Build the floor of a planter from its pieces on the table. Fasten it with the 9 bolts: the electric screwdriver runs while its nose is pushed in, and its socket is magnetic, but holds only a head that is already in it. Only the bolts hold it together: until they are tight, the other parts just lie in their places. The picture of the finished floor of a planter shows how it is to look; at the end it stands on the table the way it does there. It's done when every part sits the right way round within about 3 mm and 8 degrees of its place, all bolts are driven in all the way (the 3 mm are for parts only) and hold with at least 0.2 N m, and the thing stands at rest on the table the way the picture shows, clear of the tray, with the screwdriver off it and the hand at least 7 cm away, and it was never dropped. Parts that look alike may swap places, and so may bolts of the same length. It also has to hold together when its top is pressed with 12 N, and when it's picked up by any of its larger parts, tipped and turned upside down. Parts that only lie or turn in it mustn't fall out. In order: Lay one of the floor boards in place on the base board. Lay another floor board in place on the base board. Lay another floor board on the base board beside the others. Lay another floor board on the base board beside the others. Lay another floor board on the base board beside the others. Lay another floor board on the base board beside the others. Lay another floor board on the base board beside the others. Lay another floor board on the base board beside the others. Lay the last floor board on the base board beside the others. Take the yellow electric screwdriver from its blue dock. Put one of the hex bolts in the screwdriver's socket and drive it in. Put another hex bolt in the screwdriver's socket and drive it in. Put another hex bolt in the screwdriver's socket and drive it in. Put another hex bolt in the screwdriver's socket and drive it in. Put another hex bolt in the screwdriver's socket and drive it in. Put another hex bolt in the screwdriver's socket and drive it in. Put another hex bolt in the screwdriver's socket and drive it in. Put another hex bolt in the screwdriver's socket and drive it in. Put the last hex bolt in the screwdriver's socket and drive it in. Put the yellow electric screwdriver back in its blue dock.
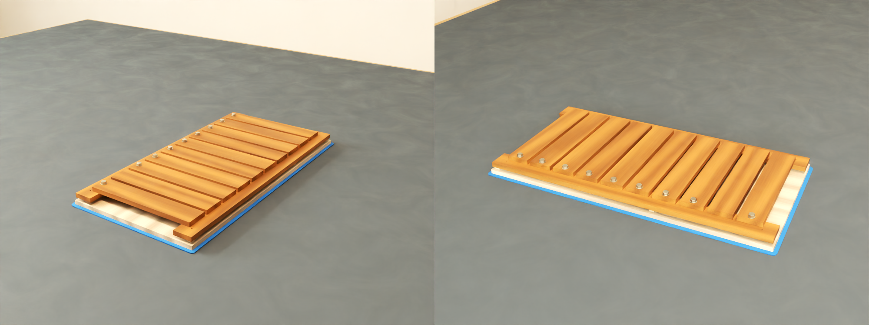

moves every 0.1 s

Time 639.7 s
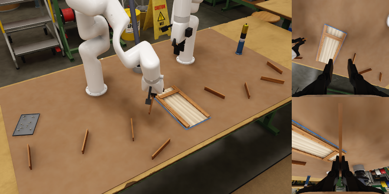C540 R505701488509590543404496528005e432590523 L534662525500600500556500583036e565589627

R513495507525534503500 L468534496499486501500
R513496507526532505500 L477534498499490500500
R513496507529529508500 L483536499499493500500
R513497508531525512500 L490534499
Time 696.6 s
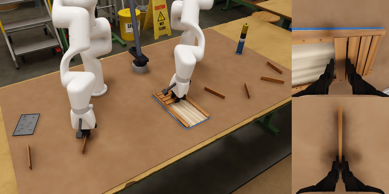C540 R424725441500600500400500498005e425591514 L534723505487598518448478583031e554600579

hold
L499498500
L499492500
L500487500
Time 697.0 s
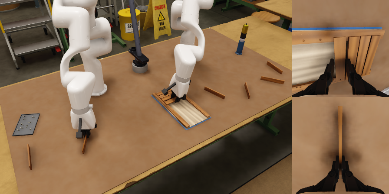C540 R424725441500600500400500498005e425591514 L534722505487597518448478583031e554600579

L501490500
R500498500 L501496500
R500489500
R500479500 L500500499
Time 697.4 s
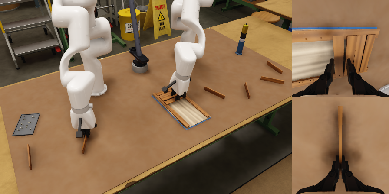C540 R424724441500600500400500498005e424590515 L534719505487597518448478583031e555599581

R501473500
R501475500
R501485500
hold
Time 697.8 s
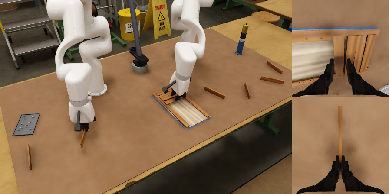C540 R424714441500600499400500498005e418589524 L534719505487597518448478583031e555599581

hold
hold
hold
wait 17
L498500500499500499476
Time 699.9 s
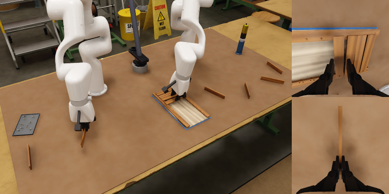C540 R425714441500600500400500498005e418589524 L534719505487598518448478583031e555599581

L491500501497500497500
L484500503494500496500
L480500504492500495500
L481500503491500495500
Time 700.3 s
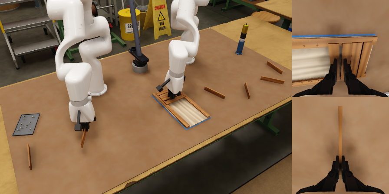C540 R425714441500600500400500498005e418589524 L528719506493599509447488584010e553597584

L481500503492500495500
L484500502493500495500
L487502501495500496500
L494505501497500498500
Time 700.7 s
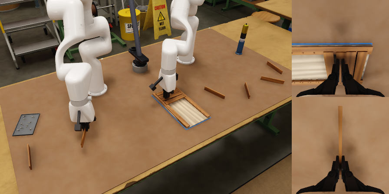C540 R425714441500600500400500498005e418589524 L522720507499600501447499584005e550597586

L498506501
L499505501
L501503499
L502501498
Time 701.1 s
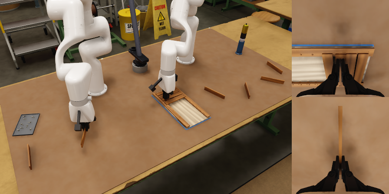C540 R425714441500600500400500498005e418589524 L521721507500600500447500585005e549597586

L502501498
L501501498500499500497
L501501498
L501501497500500500503
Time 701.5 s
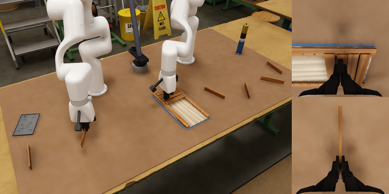C540 R425714441500600500400500498005e418589524 L522721506499600500446500584000e549597585

L501501498
L501501498
hold
L500499499500500500527
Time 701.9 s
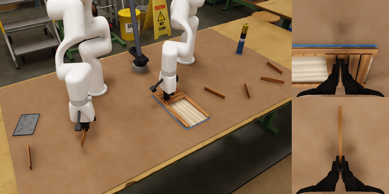C540 R425714441500600500400500498005e418589524 L522722505499600500446500584006e549597585

L502496501
L505493504
L510493508
L515495511
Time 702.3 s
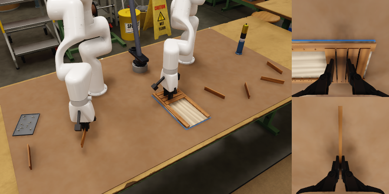C540 R425714441500600500400500498005e418589524 L524719507499600500447500585031e551596587

L518496513
L516496512
L509498508
hold
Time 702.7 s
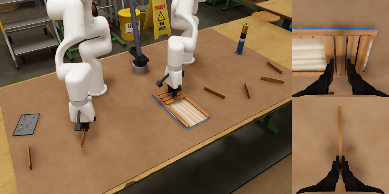C540 R425714441500600500400500498005e418589524 L530718512499600500446500584031e553594592

hold
hold
hold
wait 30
R499492500 L500492500500499500500
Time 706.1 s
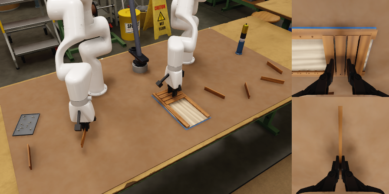C540 R425714442500600500400500498005e418589524 L530718512500600500446499584031e553594592

R499480500 L500480500500498500505
R511472500504497497500 L501468497499486500500
R529473503511492494500 L504462495500469500500
R544479505516487492500 L505464492501456500500
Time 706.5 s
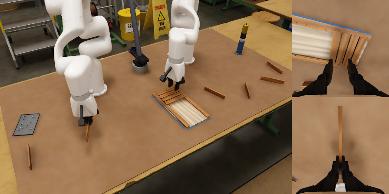C540 R432703442505600509401505491005e416589528 L532704510499600499423500564036e556591599

R551486508518485490500 L505470490501451500500
R554492509519485488500 L505479490501450500500
R555496509518485486500 L506482489500449500500
R556498511518485483500 L506483490500448500500
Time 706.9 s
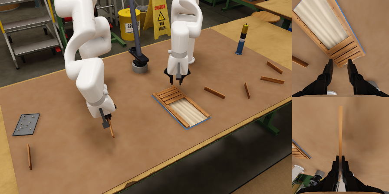C540 R454700446516592535407526474005e426590517 L534695506499600500400499496036e557591601

R553497512517487482500e532513469 L506483490500450500500
R553497514518487480500 L507483489500449500500
R553499517517487480500 L507484489501449500500
R553499520518487478500 L506484490501451500500
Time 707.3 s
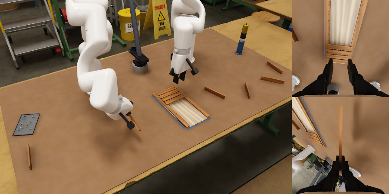C540 R476699453529574560424556467005e438596505 L537688502499600500429499429036e557591601

R551497523517488478500 L505485491500456500500
R549495526517489477500 L503489494500468499500
R549495531518489476500 L502495497500485499500
R545496532517490475500 L500500499500497500500
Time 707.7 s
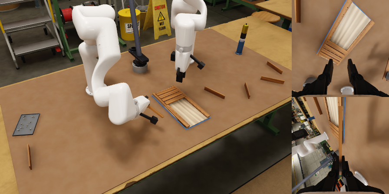C540 R496697465536546581452584474005e445604495 L538684500500600499460499408036e557591600

R542498532517493475500
R541497533516495475500
R542497535515496475500e516522485
R539495534512498478500
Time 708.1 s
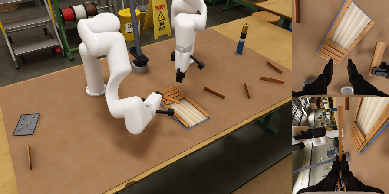C540 R513695478540514591486599490005e451612487 L538685500499600499460499408036e557591600

R534496538510499483500
R528495539507501489500
R524494540504501495500
R519494537
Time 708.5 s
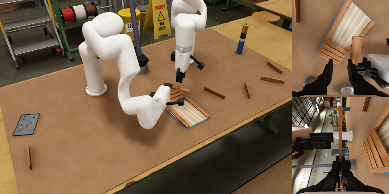C540 R523693493540501592499600500005e455614489 L538685500499600499460499408036e557591600

R515496531
R509498521
R504499510
hold
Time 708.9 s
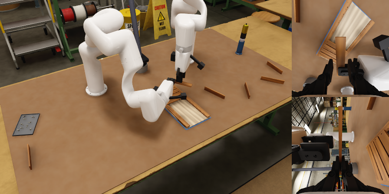C540 R528692502541501591499600500005e455610493 L538685500499600499460499408036e557591600

R500500500
hold
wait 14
L498504500
L496508501
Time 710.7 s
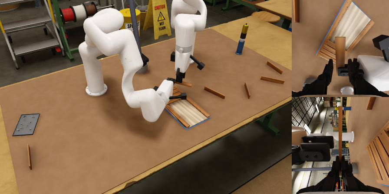C540 R528692503541501591499600500005e455610493 L538686500499600499460499408036e557591600

L497511502
L499508500
L501505499
L501504500
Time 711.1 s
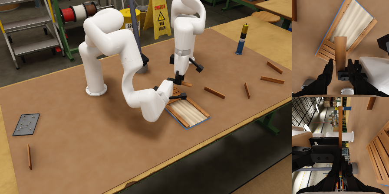C540 R528692503541501591499600500005e455610493 L537689500499600499460499408036e557591599

L500502500
hold
hold
L500500500500500500482
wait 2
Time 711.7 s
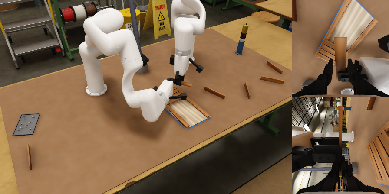C540 R528692503541501591499600500005e455610493 L537689500499600499460499408036e557591599

hold
hold
hold
hold
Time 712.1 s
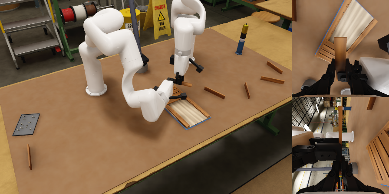C540 R528692503540501591499600500005e455610493 L537689500499600499460499408024e557591599

L500500500500500500493
L500500500500500500504
hold
hold
R500500500500500499500
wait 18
R500500500500500500516
hold
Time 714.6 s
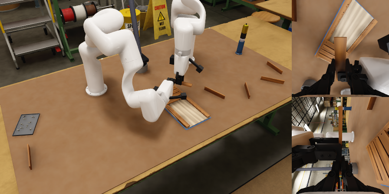C540 R528692503540501591500600500005e455610493 L537689500500600499460499408024e557591599

hold
hold
hold
hold
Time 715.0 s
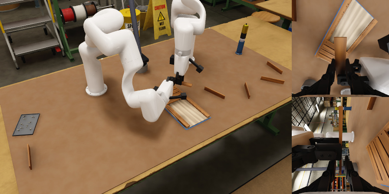C540 R528692503540501591500600500022e455610493 L537689500499600499460499408024e557591599

R497500494
R492500482
R485501469500500500506
R480501462499500501500
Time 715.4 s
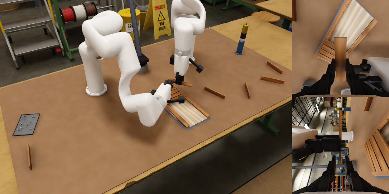C540 R523692494540501591500600499024e454612490 L537689500499600499460499408024e557591599

R475502460497500504500 L501503500501508501500
R469503458494500507500e493501493 L501510499502525502500
R463505460492500510500 L502516499503540503500
R462506463490500512500 L501518499503547504500
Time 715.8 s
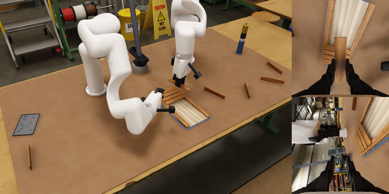C540 R510694477540514591488599490028e451613487 L538694500497600503426500432024e556592596

R460506461488501513500 L501519498503551505500
R461506461488502514500 L501520499503551506500e495506484
R461507462488502514500 L500520499502551507500
R458507462488502513500 L501520499501551508500
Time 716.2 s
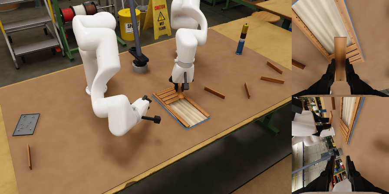C540 R493697460538537585469591474028e446610487 L538702499493599510400493500024e555595589

R455507463487503513500 L502520499500550509500
R454507466487504513500 L501520498500551510500
R455506468487505513500e494492506 L501521498500549510500
R451509470487505513500 L500523499499546510500
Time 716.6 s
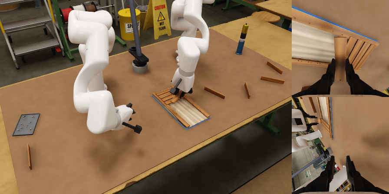C540 R474700446535559573451578461028e442608488 L538711498489598517427481566024e556598581

R450509473487505513500 L500523500499536509500
R448508474487505513500 L499522500499520505500
R447507476486505513500 L500516500500507502500
R445508480486506513500 L500509501
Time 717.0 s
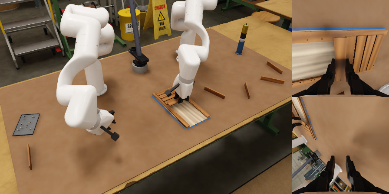C540 R451703435527577558435559452028e439604491 L538719499487597519448477582024e557602576

R444509483486506512500
R445510487486506512500
R445509490486506512500
R445508491486506511500e492489516
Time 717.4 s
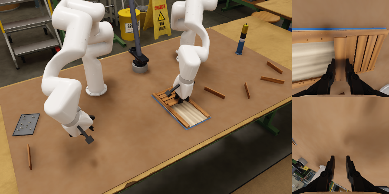C540 R428707429518590539422537450028e434600496 L538719498487597519448477582024e557602576

R448508492486506511500
R449508492485507510500
R447507492485507510500
R445506494485508509500
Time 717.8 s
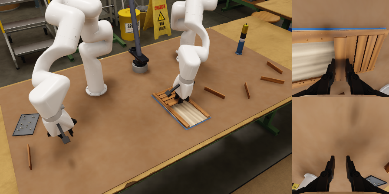C540 R405710425508598518413516452028e430596501 L538719498487597519448477582024e557602576

R447504495485507508500
R451502495486507507500
R463502496489505506500
R481501498
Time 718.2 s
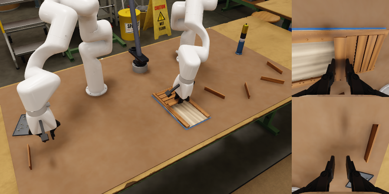C540 R387710423500600501409500459028e426594504 L538719499487597519448477582024e557602576

R496501500498501501500
hold
hold
hold
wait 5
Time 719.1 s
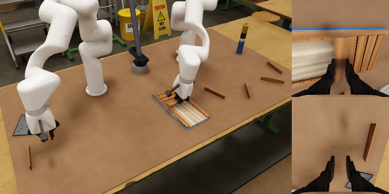C540 R387710423500600500409500459028e425594504 L538719498487597519448477582024e557602576

hold
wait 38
R491501498 L500502501
R478502496 L501506501
R464504494 L501508502
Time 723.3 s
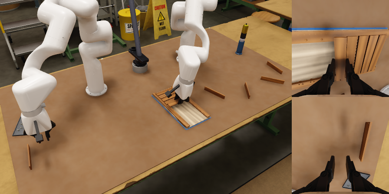C540 R381711422500600500409500459028e425595502 L538721499487597519448477582024e557602575

R456507492 L500506501
R457511492 L500503500
R461515492e493518471 L500502500500500500515
R476520494 L500501501500500500507
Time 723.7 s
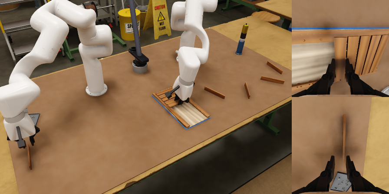C540 R364716418500600501409500459028e423602490 L538722499487597519448477582024e557603575

R489525498499500500490
R498524500
R501520501
R500513501
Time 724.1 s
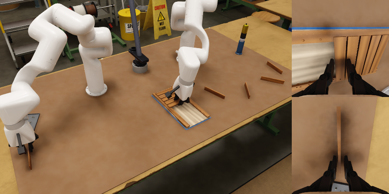C540 R362725418500600500409500459018e421606484 L538722499487597519448477582031e557603575

hold
hold
R500500500500500501482
hold
